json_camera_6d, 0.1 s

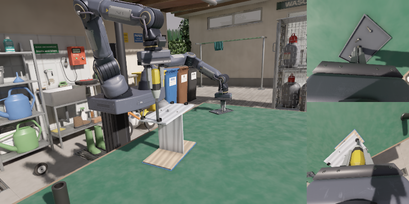R 8 -63 724, 7 97 23, -92 15 -36, 33. L 514 53 1465, 9 96 25, -83 -7 56, 2. Base. Camera 436, -7 -97 -23
{"right": {"position": [0.008, -0.063, 0.724], "rotation": [0.386, 0.187, -0.903, -0.920, 0.149, -0.362], "gripper": 0.033}, "left": {"position": [0.514, 0.053, 1.465], "rotation": [-0.555, 0.259, -0.791, -0.827, -0.065, 0.559], "gripper": 0.002}, "base": [0.000, 0.000, 0.000]}

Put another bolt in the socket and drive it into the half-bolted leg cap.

{"right": {"position": [0.010, -0.085, 0.726], "rotation": [0.398, 0.182, -0.899, -0.915, 0.154, -0.373], "gripper": 0.000}, "left": {"position": [0.508, 0.035, 1.455], "rotation": [-0.555, 0.251, -0.793, -0.827, -0.064, 0.559], "gripper": 0.000}, "base": [0.000, 0.000, 0.000]}
